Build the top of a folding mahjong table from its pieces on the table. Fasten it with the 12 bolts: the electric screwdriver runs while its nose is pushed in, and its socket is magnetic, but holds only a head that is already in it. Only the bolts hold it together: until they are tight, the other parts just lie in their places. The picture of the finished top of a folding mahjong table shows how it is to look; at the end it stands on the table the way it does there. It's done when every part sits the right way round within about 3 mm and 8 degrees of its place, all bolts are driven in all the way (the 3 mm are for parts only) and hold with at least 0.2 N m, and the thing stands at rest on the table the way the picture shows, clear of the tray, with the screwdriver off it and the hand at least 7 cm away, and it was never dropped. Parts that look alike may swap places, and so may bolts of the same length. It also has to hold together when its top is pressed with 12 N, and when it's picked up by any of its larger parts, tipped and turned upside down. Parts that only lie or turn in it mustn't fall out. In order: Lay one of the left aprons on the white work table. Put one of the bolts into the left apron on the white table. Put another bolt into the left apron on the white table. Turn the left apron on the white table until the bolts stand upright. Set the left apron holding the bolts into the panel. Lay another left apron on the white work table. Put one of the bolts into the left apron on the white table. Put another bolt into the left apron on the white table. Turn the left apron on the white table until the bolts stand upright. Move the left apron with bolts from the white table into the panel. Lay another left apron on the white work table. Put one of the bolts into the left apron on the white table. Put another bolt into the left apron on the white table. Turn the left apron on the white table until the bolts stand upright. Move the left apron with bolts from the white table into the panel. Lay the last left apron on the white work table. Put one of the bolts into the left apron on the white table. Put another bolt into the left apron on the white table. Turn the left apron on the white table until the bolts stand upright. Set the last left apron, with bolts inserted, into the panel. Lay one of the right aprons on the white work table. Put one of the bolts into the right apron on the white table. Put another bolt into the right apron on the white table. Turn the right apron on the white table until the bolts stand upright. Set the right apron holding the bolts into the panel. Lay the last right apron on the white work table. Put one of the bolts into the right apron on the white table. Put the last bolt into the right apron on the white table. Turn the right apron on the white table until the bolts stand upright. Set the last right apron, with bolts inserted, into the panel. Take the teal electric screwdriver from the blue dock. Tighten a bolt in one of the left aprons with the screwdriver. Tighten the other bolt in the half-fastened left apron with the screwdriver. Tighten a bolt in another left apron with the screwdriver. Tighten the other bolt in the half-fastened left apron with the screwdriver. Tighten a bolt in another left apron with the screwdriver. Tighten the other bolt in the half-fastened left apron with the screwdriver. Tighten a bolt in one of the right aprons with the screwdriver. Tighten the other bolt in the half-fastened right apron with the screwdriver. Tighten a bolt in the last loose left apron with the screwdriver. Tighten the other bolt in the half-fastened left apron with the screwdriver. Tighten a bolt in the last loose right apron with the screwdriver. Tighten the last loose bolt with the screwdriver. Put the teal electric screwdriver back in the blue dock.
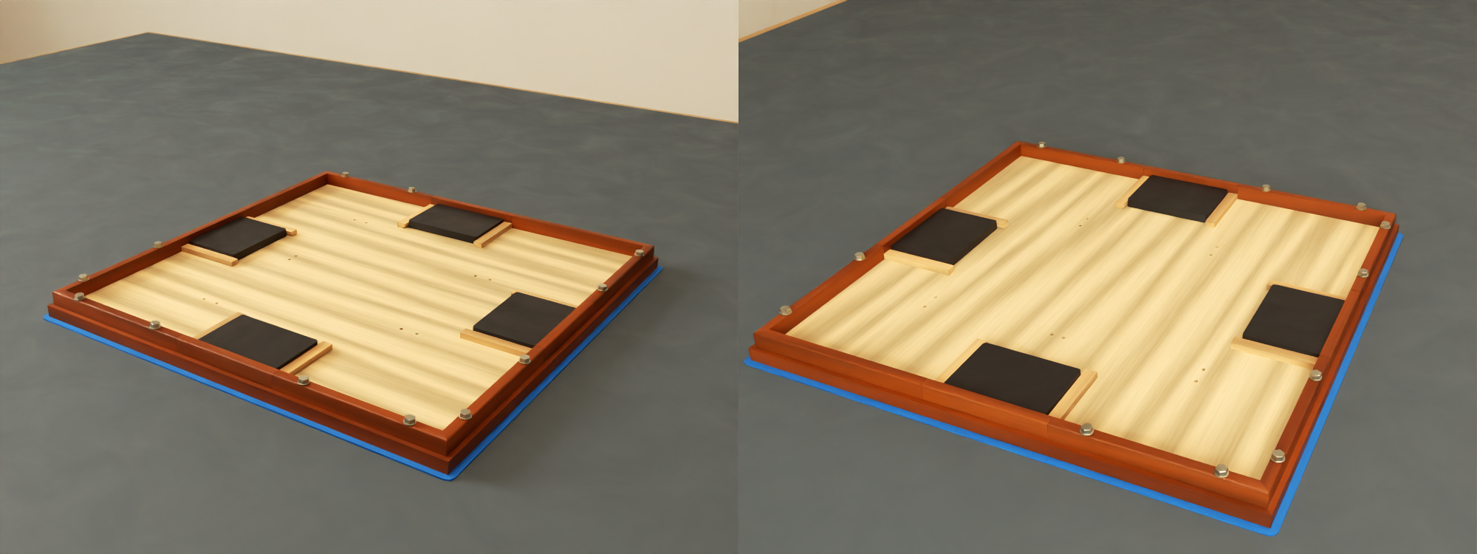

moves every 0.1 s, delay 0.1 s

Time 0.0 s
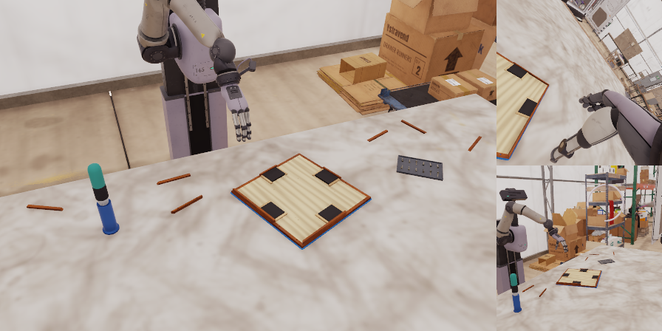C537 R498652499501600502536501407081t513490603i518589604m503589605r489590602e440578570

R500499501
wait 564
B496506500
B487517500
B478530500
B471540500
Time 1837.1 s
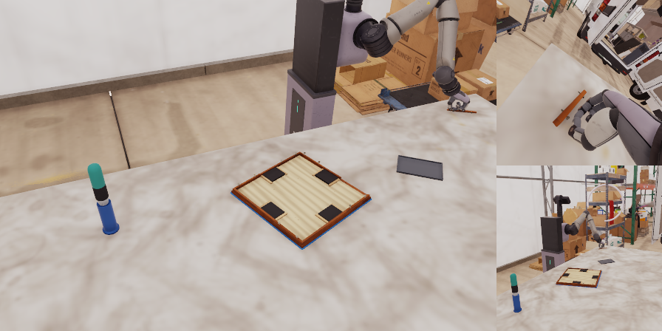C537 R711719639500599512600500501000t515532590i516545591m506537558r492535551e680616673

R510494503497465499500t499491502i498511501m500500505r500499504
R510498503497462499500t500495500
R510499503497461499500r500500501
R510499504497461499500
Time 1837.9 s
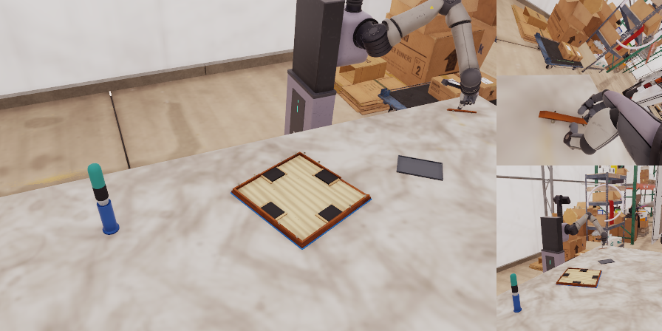C537 R719717641497600503560499580011t515523590i514556592m506537562r492534555e685622666

R509500503498464497500
R508500503499469498500
R505501502499476499500
R503501502500485499500
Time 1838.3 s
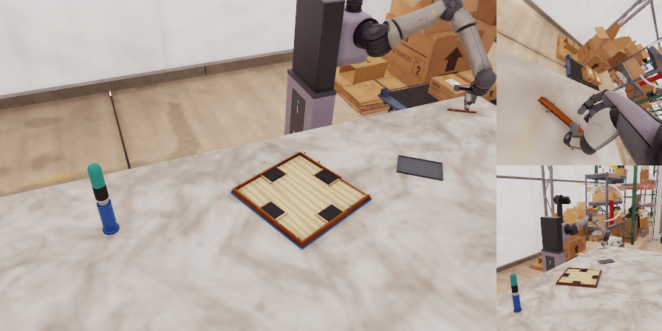C537 R722718642499600500524500597011t515523590i514556592m506537562r492534555e687627665

R501502501500492499500
hold
hold
hold
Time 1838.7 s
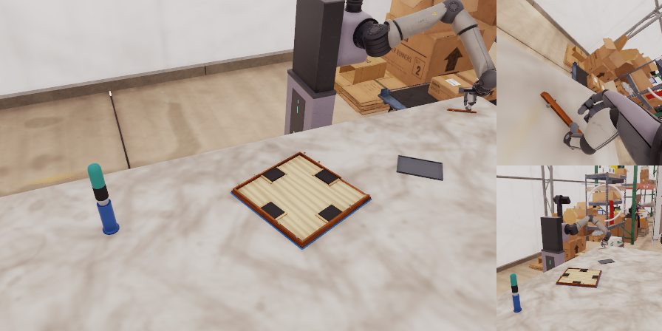C537 R722718642500600501518499598011t515523590i514556592m506537562r492534555e688628665

hold
R499499501
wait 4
R499500501
R496503501
R492508502500501500500
R492512502
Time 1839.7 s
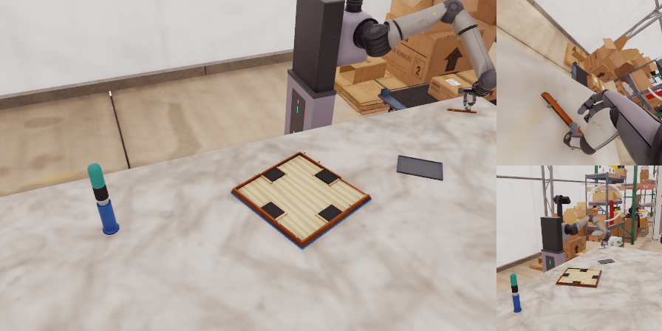C537 R721720643500600500518500598011t515523590i514556592m506537562r492534555e688628665

R494514502500502500500
R496511501
R498507500
R499503500
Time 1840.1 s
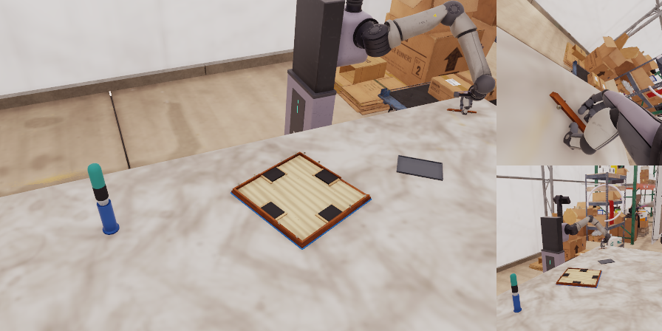C537 R720724643500600501519499598011t515523590i514556592m506537562r492534555e689630664

R499502500
hold
hold
hold
Rt499500500
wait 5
Rt500503499i500497499m500500499r500500499
Rt501506498i501495498m500500497r500500497
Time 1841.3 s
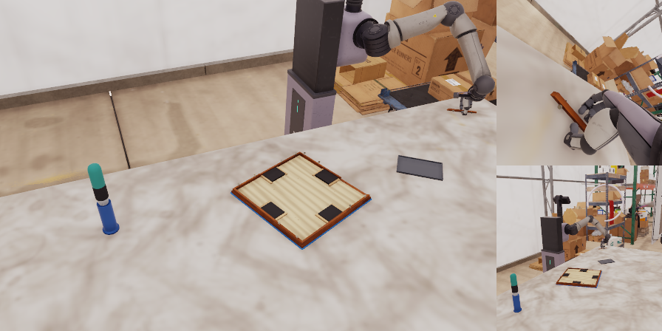C537 R720724643500600501519499598010t514524590i514556591m506537562r492534555e689630664

Rt501506498i501494498
Rt501505499m500500497
R499500501i500497500m500500497r500500498
R499500501t500503500r500500498
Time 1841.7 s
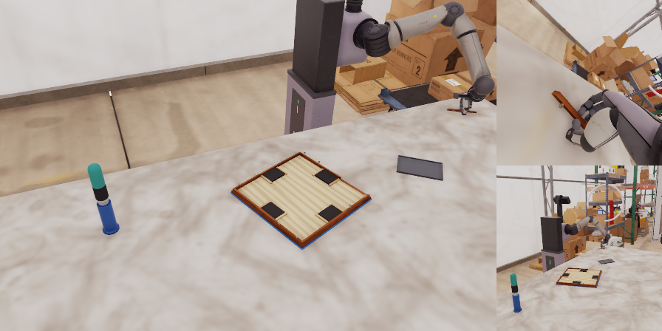C537 R720724643500600501520500598002t515529588i515550589m506537559r492534552e689630664

R499501501i500497500m500500497r500500498
Rt500503499r500500498
Rt500504499i500496499m500500497r500500498
Ri501496499r500501498
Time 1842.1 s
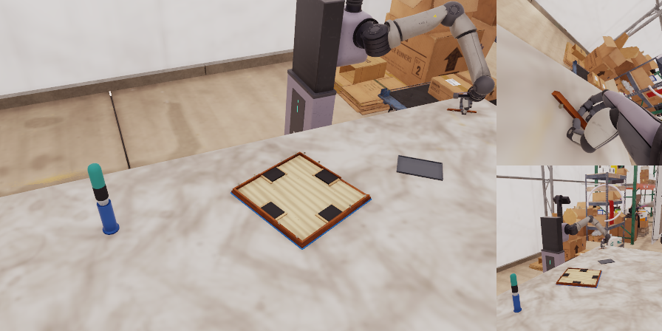C537 R720724643500600501520499598000t515530589i515549589m506537555r492534550e689630664

Rm500501498r500501498
hold
Rt501504499r500501499
Ri500496499
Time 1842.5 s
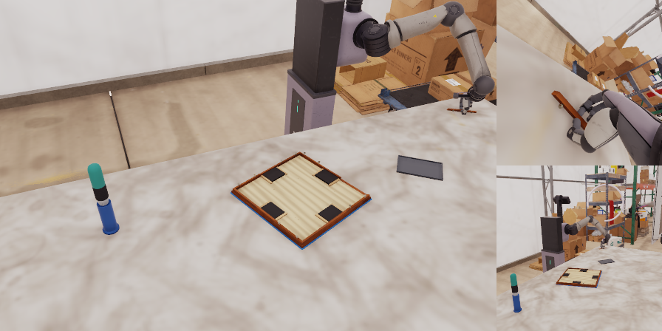C537 R720724643500600501520499598000t515530589i516549590m506538553r492535548e689630664

Rr500501499
hold
hold
hold
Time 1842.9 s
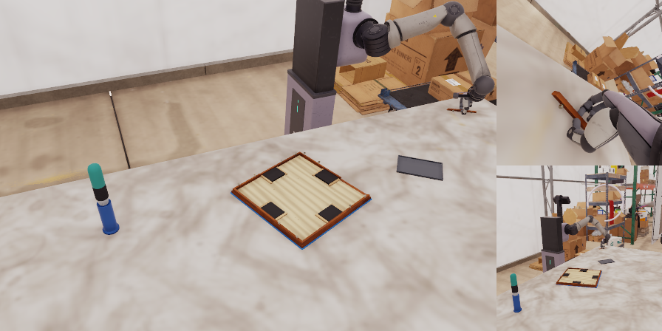C537 R720724643500600501519499598000t515530589i515549590m506538553r492536547e689630664

hold
Re502506505
hold
R500500500t501505499
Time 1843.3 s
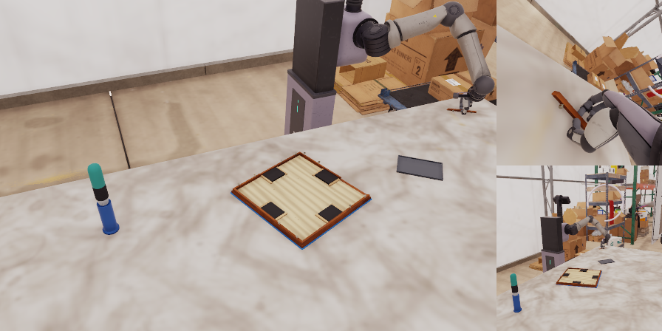C537 R720724643500600501520499598000t515531589i515549590m506538553r492536547e689631665

R500497500
R500493500i501495499
R500490502499498500500
R500489504499493500500t500505498i501494498
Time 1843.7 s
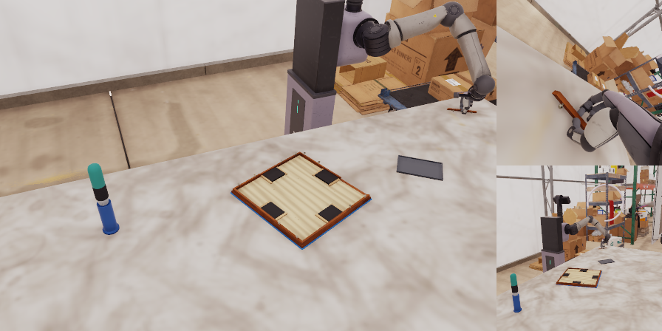C537 R720723643500600500519500598000t515531590i516549591m506538553r492536547e689631666

R501492506500487500500i501494497
R502496508500482500500
R502499510500479500500
R503499511500478500500
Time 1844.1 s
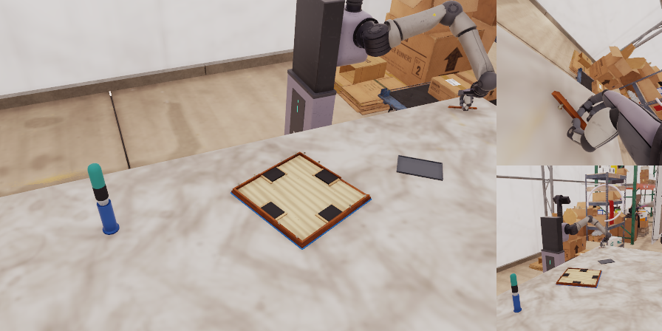C537 R721721645500600500504500600000t515531590i515549591m506538553r492536547e689631667

R503499512500477500500
R503499511500477500500
R502499511500477500500
R502499511500477500500
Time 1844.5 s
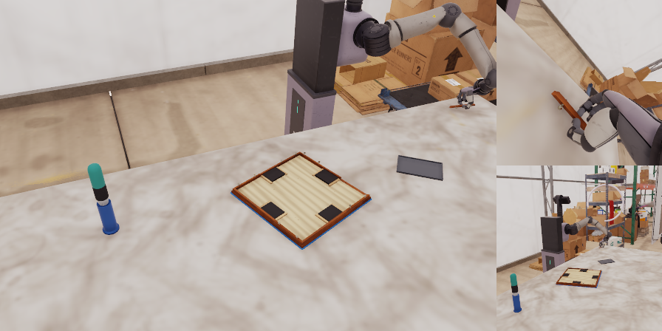C537 R722721649500600500473500596000t515531590i515549591m506538553r492536547e689634670

R502499511500477500500
R503499511500477500500
R503499511500477500500
R503500511500477500500
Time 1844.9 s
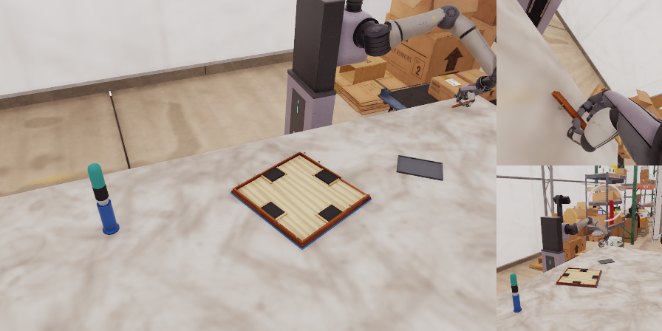C537 R723721653500600500447500585000t515531590i515549591m506538553r492536547e690637673

R503499511500477500500
R503499511500477500500
R503499511500477500500
R503499511500477499500t501505498i501493496
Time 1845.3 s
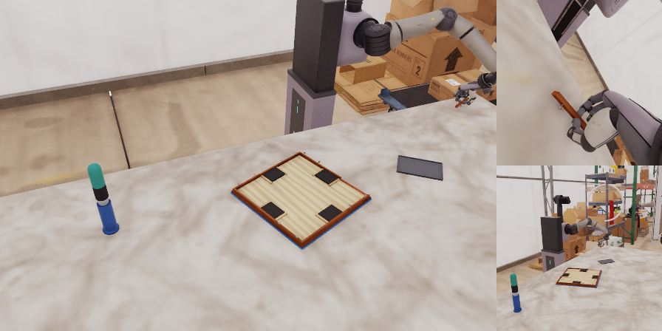C537 R724721657500600500426500567000t515531590i515549591m506538553r492536547e689640676

R503499511500477500500
R502499511500478500500
R502499511500477500500
R502499510500477500500
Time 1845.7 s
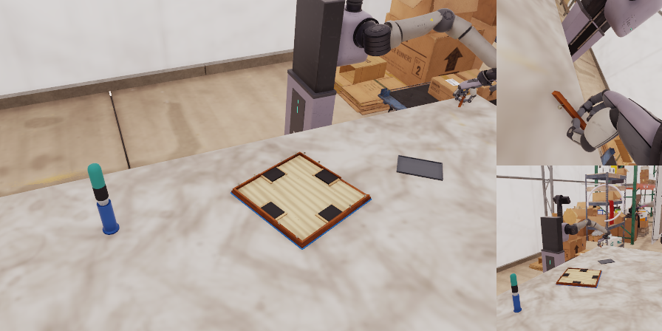C537 R725721660500600500412500548000t515531590i515549591m506538553r492536547e689641678

R503499510500477500500
R503499511500477500500
R503499511500477499500
R503499511500477499500
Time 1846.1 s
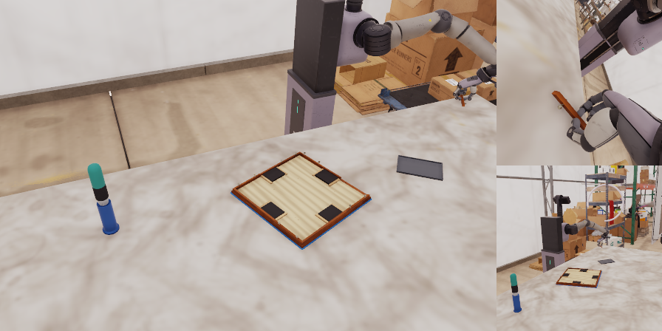C537 R726721664500600500402500518000t515531590i515549591m506538553r492536547e688644683

R502500510500479500500
R502502508500483500500
R501504506500488500500
R500505504
